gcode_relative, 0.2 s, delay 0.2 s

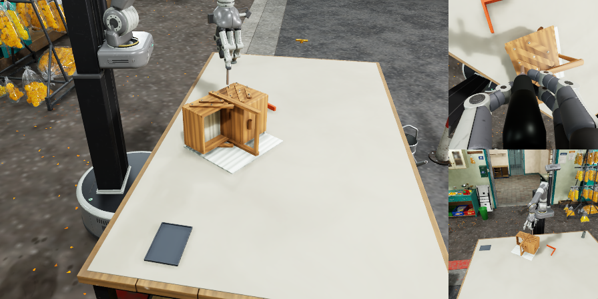R 503 -330 331, -1 -2 -100, 41 -91 1, 18, tips 0 -23 175, 30 16 178, 0 18 177, -30 95 176. Base. Camera 486 -1762 855, 1 84 -55, 100 -1 0

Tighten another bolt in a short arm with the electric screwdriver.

G91 G1 X-0.1 Y1.0 Z-0.9 A-0.2 B-0.1 C0.0 S3.3
